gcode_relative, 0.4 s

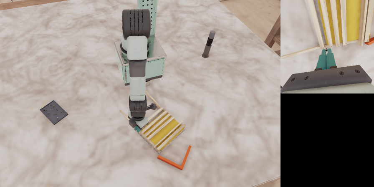R 403 -134 69, -1 0 -100, 91 43 0, 6. Camera 901 -280 1010, -59 19 -78, 30 95 0

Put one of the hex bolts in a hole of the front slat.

G91 G1 X42.0 Y32.3 Z3.3 A0.0 B0.0 C0.0 S5.4
